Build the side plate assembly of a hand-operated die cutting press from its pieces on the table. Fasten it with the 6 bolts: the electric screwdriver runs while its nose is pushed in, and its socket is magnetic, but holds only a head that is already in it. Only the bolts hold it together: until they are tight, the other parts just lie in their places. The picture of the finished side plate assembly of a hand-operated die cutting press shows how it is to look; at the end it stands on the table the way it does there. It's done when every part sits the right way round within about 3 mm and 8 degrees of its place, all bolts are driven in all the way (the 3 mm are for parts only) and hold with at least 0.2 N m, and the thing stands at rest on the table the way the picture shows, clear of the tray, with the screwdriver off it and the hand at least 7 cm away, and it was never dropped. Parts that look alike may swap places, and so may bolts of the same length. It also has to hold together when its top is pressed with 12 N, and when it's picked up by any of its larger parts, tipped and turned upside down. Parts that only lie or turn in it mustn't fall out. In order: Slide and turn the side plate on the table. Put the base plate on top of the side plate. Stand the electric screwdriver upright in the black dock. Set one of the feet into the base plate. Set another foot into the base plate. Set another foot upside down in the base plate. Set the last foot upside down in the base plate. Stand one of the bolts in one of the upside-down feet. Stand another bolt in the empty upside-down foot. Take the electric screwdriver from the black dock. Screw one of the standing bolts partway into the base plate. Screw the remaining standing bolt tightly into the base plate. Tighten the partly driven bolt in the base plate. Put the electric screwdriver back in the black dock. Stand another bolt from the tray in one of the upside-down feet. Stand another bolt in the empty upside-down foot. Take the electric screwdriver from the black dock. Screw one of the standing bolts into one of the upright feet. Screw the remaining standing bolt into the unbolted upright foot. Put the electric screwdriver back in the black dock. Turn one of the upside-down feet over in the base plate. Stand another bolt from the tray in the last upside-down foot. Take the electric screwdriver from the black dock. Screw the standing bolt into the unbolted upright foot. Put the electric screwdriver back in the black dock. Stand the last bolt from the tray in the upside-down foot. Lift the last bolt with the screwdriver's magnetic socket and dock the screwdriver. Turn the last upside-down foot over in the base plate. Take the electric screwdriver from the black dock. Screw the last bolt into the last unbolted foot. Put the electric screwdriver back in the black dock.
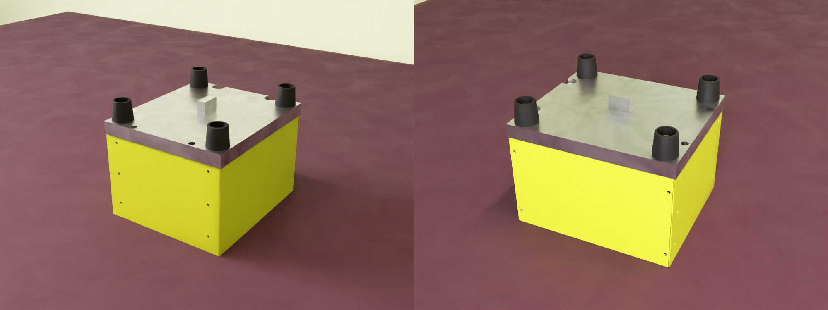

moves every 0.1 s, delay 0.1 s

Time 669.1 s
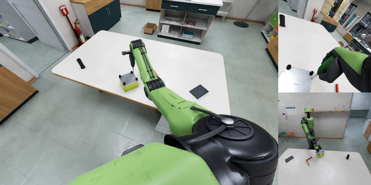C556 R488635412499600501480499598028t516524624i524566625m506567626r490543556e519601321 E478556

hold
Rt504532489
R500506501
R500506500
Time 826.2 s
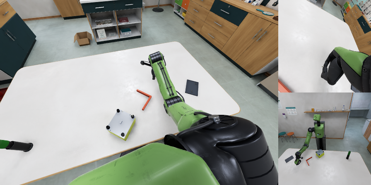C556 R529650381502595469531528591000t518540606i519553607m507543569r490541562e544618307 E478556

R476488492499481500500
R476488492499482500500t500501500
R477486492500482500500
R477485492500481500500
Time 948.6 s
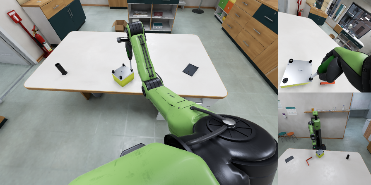C556 R485609401500600501474499597028t515524624i525567625m506567625r490543556e517599321 E478556

R499500500
R499499500
R499498500500499500500
R499496500500499499500
R499493500
R499489500
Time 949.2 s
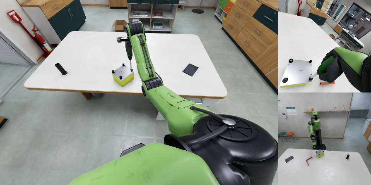C556 R485609401500600500473500596028t515524624i525567625m506567625r490543556e516599321 E478556

R500487501
R502486503t504533488
R503488504500501500500
R503493504
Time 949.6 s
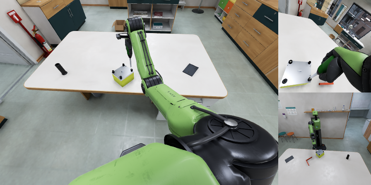C556 R485604402500600500473500596028t515524624i525567625m506567625r490543556e516596323 E478556

R502496502500501500500
R501497501
hold
hold
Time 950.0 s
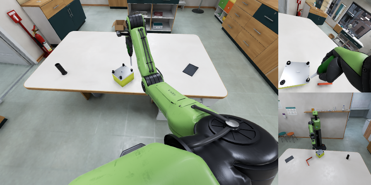C556 R486603403500600500475500597028t515524624i525567625m506567625r490543556e516594324 E478556

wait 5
Rt504533488
hold
hold
hold
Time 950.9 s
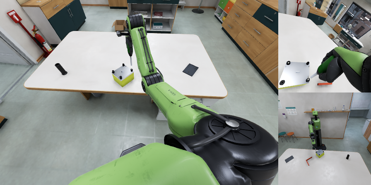C556 R486603403500600500475500597028t516524624i525567625m506566625r490543556e516594324 E478556

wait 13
Ri497483494
hold
R499501497500499500500
R498504495
R497507494500498500500
R496507494
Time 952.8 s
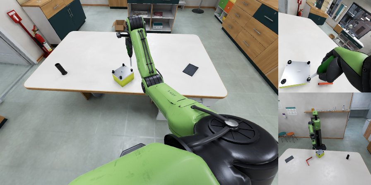C556 R486604402501600500474500597028t516524624i525567625m506566625r490543556e516596323 E478556

R497507496500498500500
R499504498
hold
hold
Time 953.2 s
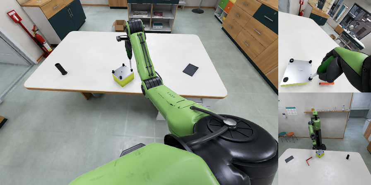C556 R485607401501600500472500596028t516524624i525567625m506566625r490543556e516598322 E478556

hold
R500498500500500500500
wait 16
R499500500
R499501501
R500502500
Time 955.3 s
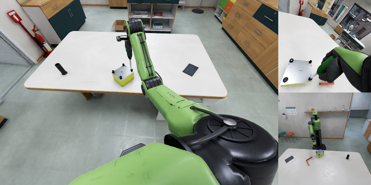C556 R485607401501600500472500596028t516524624i525567625m506566625r490543556e516598322 E478556

R500502500m500486494
R500502500
R500501500
R500502499m499486494
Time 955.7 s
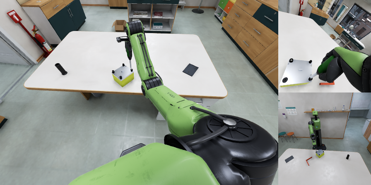C556 R485608402501600501472500596028t516524624i525567625m507566625r490543556e516598321 E478556

R500504499t504533488
R500506500
R500507500
R500507500
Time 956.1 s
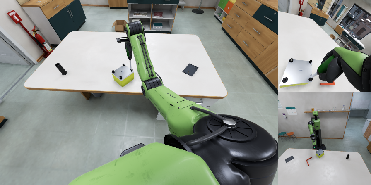C556 R485609402501600501472499596028t516524624i525567625m506566625r490543556e516599322 E478556

R500505500
R500502500
R500500500
R500500500
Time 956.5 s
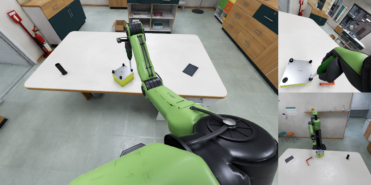C556 R485609402501600501472499596028t516524624i525567625m506566625r490543556e516599322 E478556

hold
hold
hold
hold
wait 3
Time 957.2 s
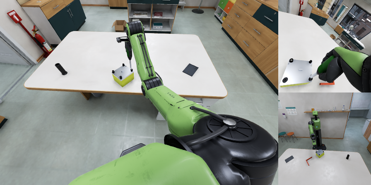C556 R485609402501600501472500596028t516524624i525567625m506566625r490543556e516599322 E478556

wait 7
Rt503533488i496483495
hold
hold
hold
R500499500
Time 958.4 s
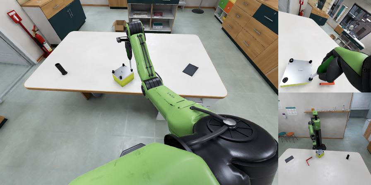C556 R485609402501600501472500596028t516524624i524567626m506566625r490543556e516599322 E478556

R500496499
R500495499
R501496499
R501498499
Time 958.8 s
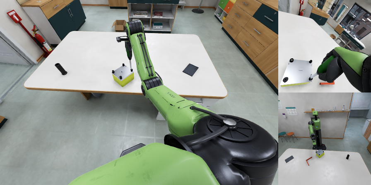C556 R485608401501600500472500596028t516524624i524567626m506566625r490543556e516598321 E478556

R501500500
R500501501t502533488
R500501501
R500502500
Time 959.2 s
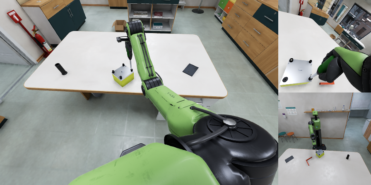C556 R485608401501600500472500596028t516524624i524567626m506566625r490543556e516598321 E478556

R500502499
R500504499
R500507500
hold
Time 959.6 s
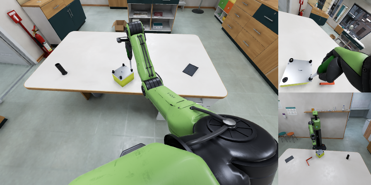C556 R485609402501600501472499596028t516524624i524567626m506566625r490543556e516599321 E478556

hold
R500502500
R501500500
R501500500
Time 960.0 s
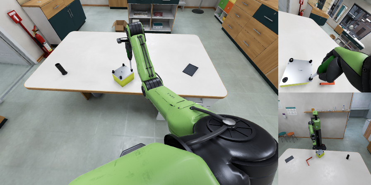C556 R485609402501600501472499596028t516524624i524567626m506566625r490543556e516599321 E478556

Rt502533488
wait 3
R500501500
R500500500
R500499500
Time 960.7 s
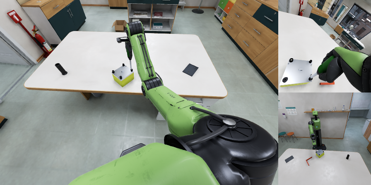C556 R485609402501600501472500596028t516524624i524567626m506566625r490543556e516599321 E478556

R501496500
R501493500500499499500t501533488
R501489500
R501487501500500500500t502533488
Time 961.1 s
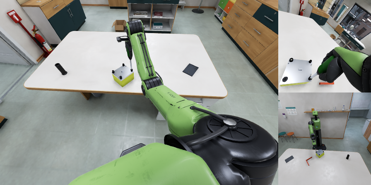C556 R485608401502600500471500596028t515524624i524567626m506566625r490543556e516598321 E478556

R501487503500501500500
R502490504
R503494504500501500500
R502495502t504533488
